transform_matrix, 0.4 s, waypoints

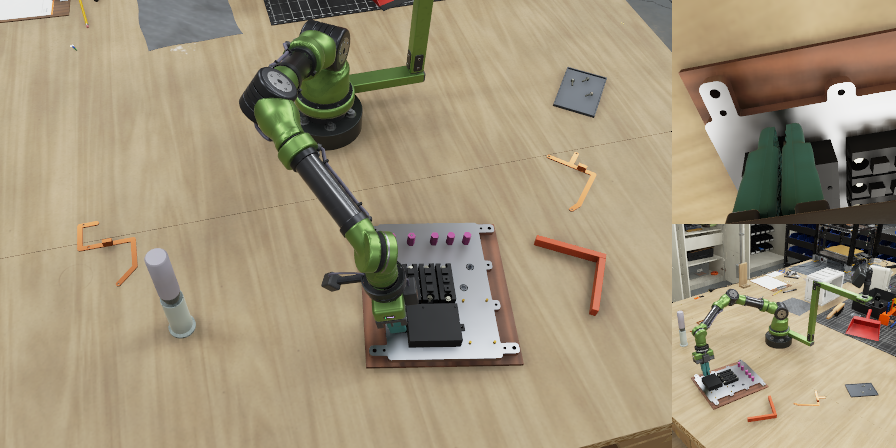R 548 -3 43, 5 21 -98, -98 22 0, 7. Camera 1047 -240 1033, -59 15 -79, 24 97 0
matrix: -0.215 -0.975 0.051 0.548 -0.952 0.221 0.213 -0.003 -0.219 -0.003 -0.976 0.043; gripper: 0.007

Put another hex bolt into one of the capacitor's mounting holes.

matrix: -0.215 -0.975 0.051 0.548 -0.952 0.221 0.213 -0.003 -0.220 -0.003 -0.976 0.039; gripper: 0.001
